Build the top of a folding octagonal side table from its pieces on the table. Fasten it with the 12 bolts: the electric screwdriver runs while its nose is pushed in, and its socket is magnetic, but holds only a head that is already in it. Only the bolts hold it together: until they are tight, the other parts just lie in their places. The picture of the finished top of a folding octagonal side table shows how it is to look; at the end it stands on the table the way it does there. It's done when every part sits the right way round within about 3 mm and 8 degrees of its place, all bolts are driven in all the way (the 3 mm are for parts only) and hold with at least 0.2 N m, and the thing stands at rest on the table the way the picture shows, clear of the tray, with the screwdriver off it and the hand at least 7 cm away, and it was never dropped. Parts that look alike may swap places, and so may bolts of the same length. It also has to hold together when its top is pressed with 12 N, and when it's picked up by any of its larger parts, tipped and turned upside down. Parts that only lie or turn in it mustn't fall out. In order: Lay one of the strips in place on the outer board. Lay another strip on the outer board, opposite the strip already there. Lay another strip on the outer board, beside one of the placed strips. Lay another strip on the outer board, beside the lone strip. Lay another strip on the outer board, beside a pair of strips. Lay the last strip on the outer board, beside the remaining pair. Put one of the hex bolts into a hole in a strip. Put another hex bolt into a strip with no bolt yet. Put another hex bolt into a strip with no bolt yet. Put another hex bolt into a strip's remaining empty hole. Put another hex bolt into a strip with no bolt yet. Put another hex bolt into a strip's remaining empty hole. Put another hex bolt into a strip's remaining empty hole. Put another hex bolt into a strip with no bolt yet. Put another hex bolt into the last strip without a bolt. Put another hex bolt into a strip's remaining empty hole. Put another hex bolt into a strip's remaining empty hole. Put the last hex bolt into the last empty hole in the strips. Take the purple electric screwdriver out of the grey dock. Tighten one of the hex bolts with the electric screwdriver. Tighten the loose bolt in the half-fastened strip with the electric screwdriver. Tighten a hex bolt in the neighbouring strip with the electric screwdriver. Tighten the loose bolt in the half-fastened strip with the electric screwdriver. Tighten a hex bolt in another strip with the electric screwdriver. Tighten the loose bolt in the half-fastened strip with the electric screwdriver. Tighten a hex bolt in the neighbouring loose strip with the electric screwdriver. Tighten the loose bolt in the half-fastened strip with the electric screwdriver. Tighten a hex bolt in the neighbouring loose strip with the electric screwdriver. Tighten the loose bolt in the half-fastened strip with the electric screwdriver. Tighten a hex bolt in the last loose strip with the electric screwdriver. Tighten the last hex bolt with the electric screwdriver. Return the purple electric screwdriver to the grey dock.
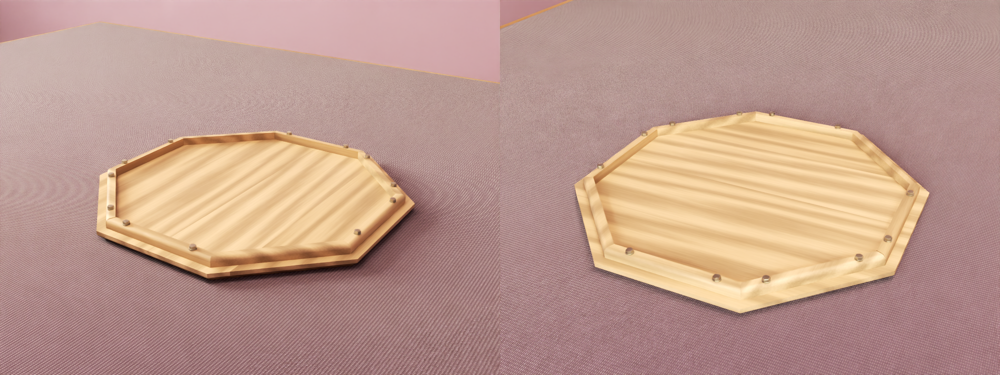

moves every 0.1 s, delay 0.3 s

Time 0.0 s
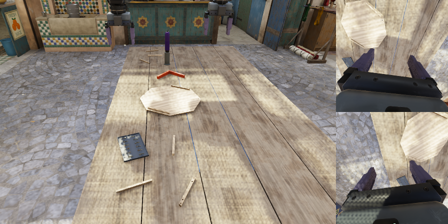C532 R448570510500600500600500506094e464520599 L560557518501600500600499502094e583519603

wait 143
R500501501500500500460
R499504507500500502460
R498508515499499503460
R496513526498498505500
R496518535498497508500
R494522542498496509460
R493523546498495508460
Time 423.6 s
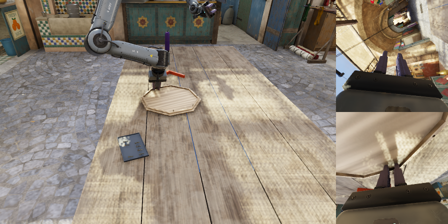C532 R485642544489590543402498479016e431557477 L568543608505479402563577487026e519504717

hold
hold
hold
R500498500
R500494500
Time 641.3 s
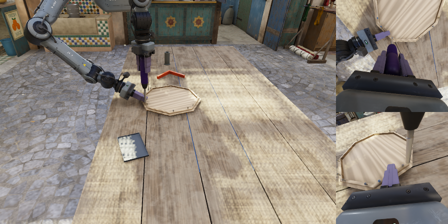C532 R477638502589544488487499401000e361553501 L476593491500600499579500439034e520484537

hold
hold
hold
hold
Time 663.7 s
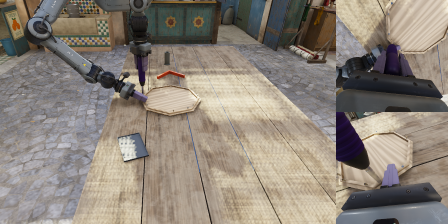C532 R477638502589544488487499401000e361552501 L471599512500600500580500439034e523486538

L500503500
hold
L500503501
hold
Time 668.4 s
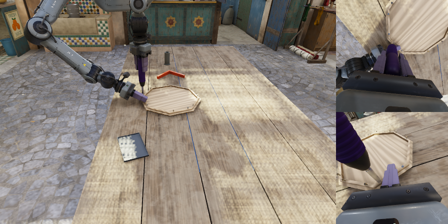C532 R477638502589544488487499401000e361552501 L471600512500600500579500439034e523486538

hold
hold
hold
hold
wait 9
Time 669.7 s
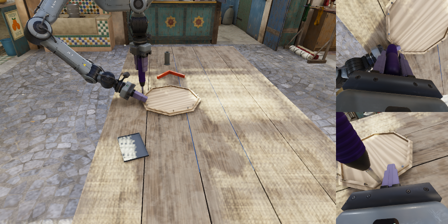C532 R477638502589544488487499401000e361552501 L471600512500600500579500439034e523486538

hold
hold
L500503501
L500501501
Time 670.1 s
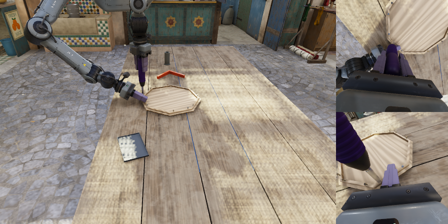C532 R477638502589544488487499401000e361552501 L471600512500600500579500439034e523486538

L500498501
L501495501
L501492501
L501488500
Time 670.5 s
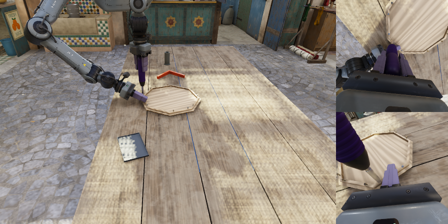C532 R477638502589544488487499401000e361552501 L471599512500600500579500439034e523486538

L503488500
L506490502500501500500
R498503501 L514493504
R499500501 L527495506500502500500e519490511
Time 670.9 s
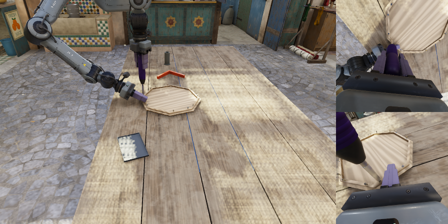C532 R476638502589544488487499401000e361552501 L471596512500600499579500439034e524484539

R500494505500499501500 L539497508500504500500
R502486511500498501500 L547498511500505500500
R503484522500497501500 L542498513500507500500e530492521
R504488536500496500500 L524499514501509500500
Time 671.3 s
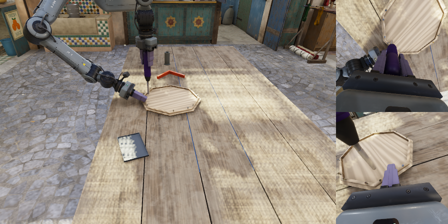C532 R476638503588545488487499401000e361552501 L480593514500600499578500437034e530481542

R504493545500495500500 L500500511501509499500
R503499546500495500500 L475500507500508499500
R502503538500496500500 L458500502500507500500
R502504526500497499500 L452500499500506500500e464503480
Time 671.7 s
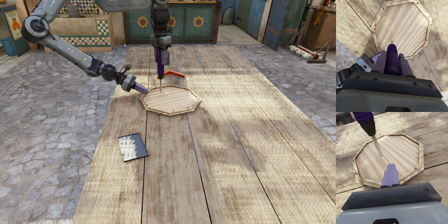C532 R478632515589546493493499400000e359551500 L494593519500600500570500429034e543477550

R502504515500498499500 L457500498500504500500
R501503507 L470499499500502501500
R501501503 L484499499500501501500
L493499499
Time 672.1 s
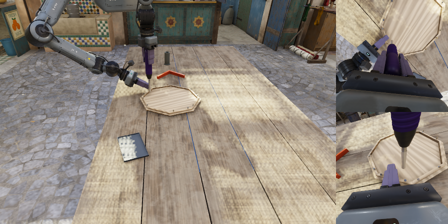C532 R479633530589545498498499400000e361555503 L476593520500600500562499422034e531478543

L497499499
hold
hold
hold
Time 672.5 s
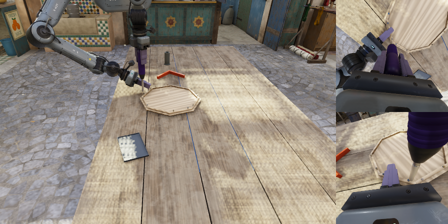C532 R479633531589545498499499400000e361556504 L470593520500600500561500421034e525480540

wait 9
R500502500
R499503500
R498505499
R497508498
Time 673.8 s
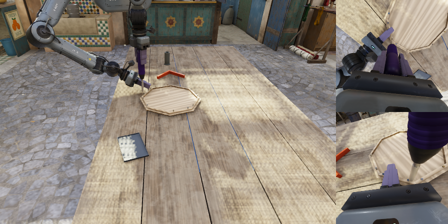C532 R479633531589545498499499400000e361556504 L470593520500600500561500421034e525480540

R498508499
R499507500
R499506500
R499504499
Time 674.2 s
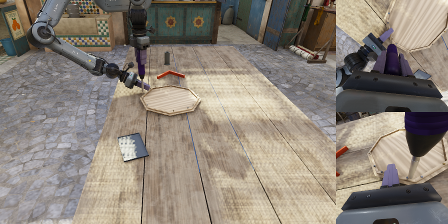C532 R478636531589545498498499400000e361557504 L470593520500600500561500421034e525480540

R500503500
R499503500
hold
R498504500
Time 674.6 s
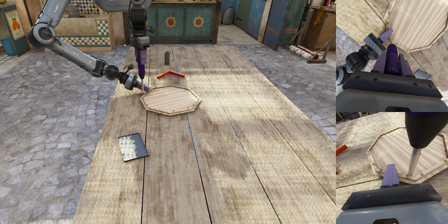C532 R478638531589545498498499400000e362558505 L470593520500600500561500421034e525480540

hold
hold
hold
hold
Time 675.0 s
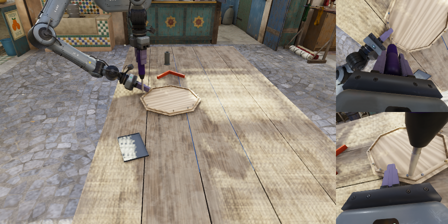C532 R478638531590544498499499400000e362558505 L470593520500600500561500421034e525480540

hold
hold
hold
hold
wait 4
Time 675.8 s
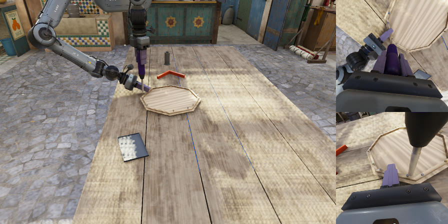C532 R478638531590544498499499400000e362558505 L470593520500600500561500421034e525480540

hold
hold
Re496502503
hold
hold
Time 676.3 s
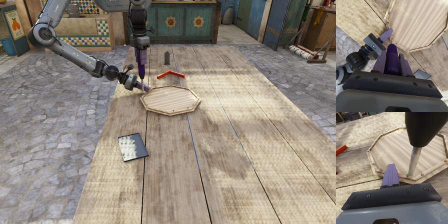C532 R478638531590544498499499400000e362558505 L470593519500600500561500421034e525480540

hold
hold
hold
hold
hold
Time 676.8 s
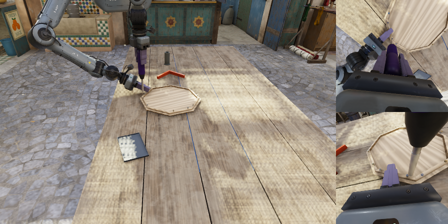C532 R478638531590544498499499400000e361559506 L470593519500600500561500421034e525480540

hold
hold
hold
L501500501
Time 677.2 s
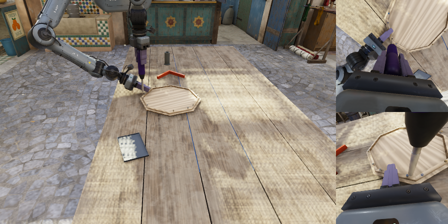C532 R478638531590544498499499400000e361559506 L470593519500600500561500421034e525480540

L502502501
L502503502
L502503502
L502503502
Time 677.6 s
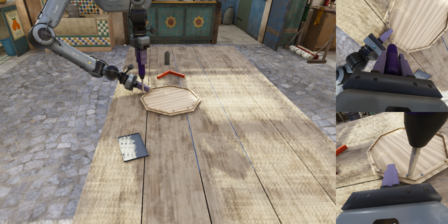C532 R478638531590544498499499400000e361559506 L470594520500600500561500421034e525480540

L501503501e498499500
L500503500
L500502500
hold
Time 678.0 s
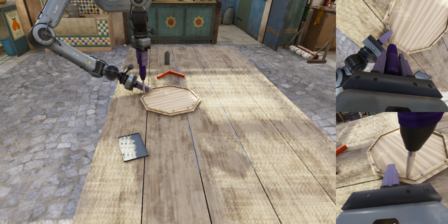C532 R478638531590544498499499400000e361559506 L471596520500600500561500421034e526481540

L500500500
L500501500
hold
L500502501
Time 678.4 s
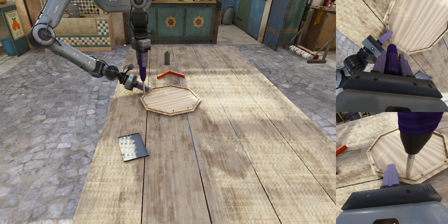C532 R478638531590544498499499400000e360559506 L471597520500600500561500421034e525481540

R498504501
hold
L500502501
hold
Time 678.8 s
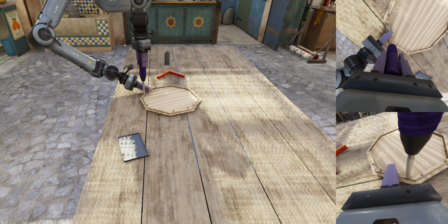C532 R478638531590544498499499400000e360559506 L471597520500600500561500421034e525482540

hold
hold
hold
L500502501
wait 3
L500503500
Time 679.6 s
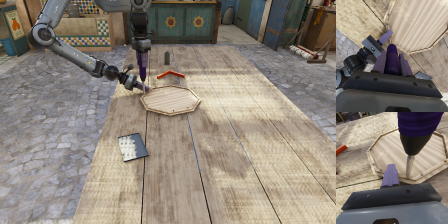C532 R478638531590544498499499400000e360559506 L471597520500600500561500421034e525482540

hold
hold
hold
L500503501
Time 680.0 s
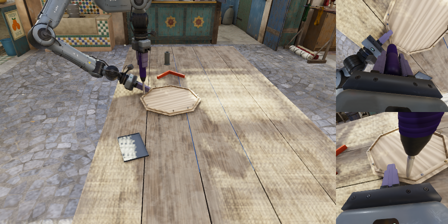C532 R478638531590544498498499400000e360559506 L471597520499600500561500421034e525482540

hold
L500502500
L500503500
R498505501
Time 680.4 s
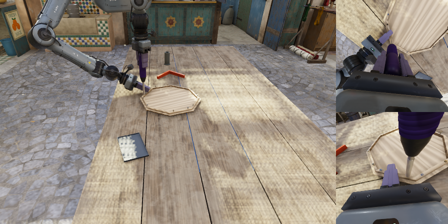C532 R478638531590544498499499400000e360559506 L471598520499600500561500421034e525482540

hold
hold
hold
hold
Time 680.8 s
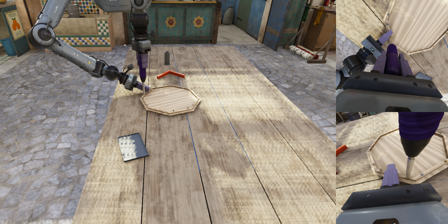C532 R478638531590544498498499400000e360559506 L471598520499600500561500421034e525482539

hold
L500503501
hold
hold
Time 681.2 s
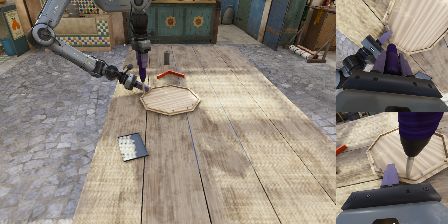C532 R478638531590544498498499400000e360559506 L471598520499600500561501421034e525482539

hold
hold
hold
hold
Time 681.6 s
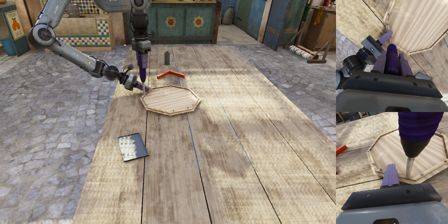C532 R478638531590544498498499400000e360559506 L471598520499600500561500421034e525483539

hold
hold
hold
hold
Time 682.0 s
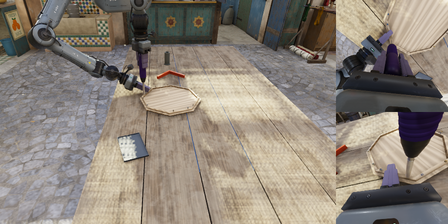C532 R478638531590544498498499400000e360559506 L471598520499600500561500421034e525483539

hold
hold
hold
L500502501
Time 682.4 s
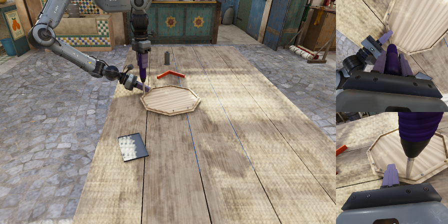C532 R478638531590544498498499400000e360559506 L471598520499600500561500421034e525483539

hold
hold
L500503501
hold
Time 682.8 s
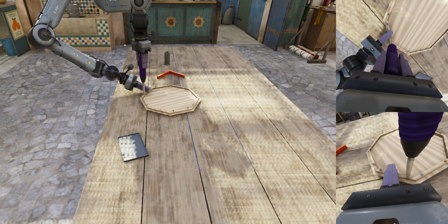C532 R478638531590544498498499400000e360559506 L471598520499600500561500421034e525483539

hold
hold
hold
hold
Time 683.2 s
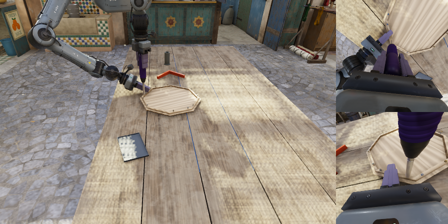C532 R478638531590544498498499400000e360559506 L471599520499600500561500421034e525483539

L500503501
hold
hold
hold
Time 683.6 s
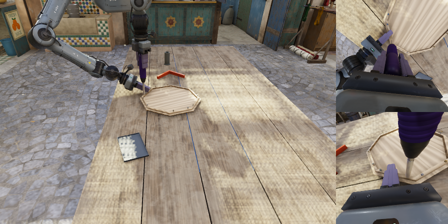C532 R478638531590544498498499400000e360559506 L471599520499600500561500421034e525483539

hold
hold
hold
hold
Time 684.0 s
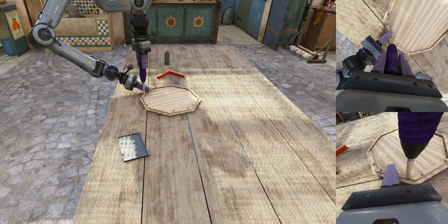C532 R478638531590544498498499400000e360559506 L471599520499600500561500421034e525483539

L500503500
hold
hold
hold
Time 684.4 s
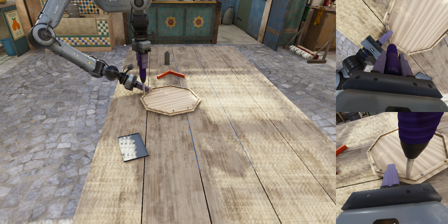C532 R478638531590544498498499400000e360559506 L471599520499600500561500421034e525483539

L500503501
hold
hold
hold
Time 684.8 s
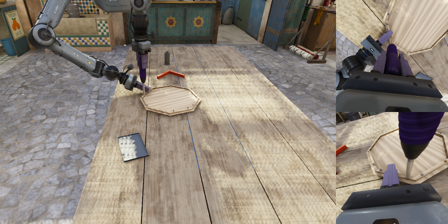C532 R478638531590544498498499400000e360559506 L471599520499600500561500421034e525483539

hold
L500503501
hold
hold
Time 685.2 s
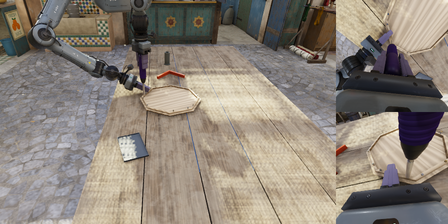C532 R478638531590544498498499400000e360559506 L471599520499600500561500421034e525483539

hold
L500503501
hold
hold
